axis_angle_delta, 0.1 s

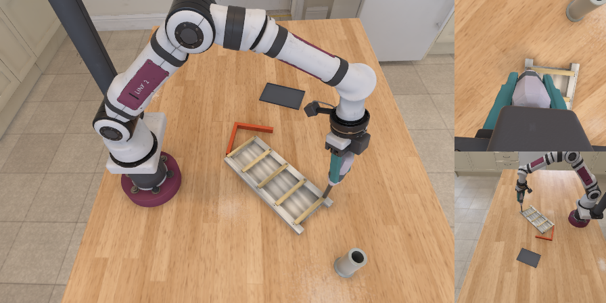R 500 -63 925, 14 -15 -98, -75 -67 0, 33. Camera 282 -392 1489, -7 57 -82, 100 3 -6

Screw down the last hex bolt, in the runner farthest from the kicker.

position: 0.0 0.0 -0.3; rotation: 0.67 -0.74 -0.04 0.2; gripper: 2.3
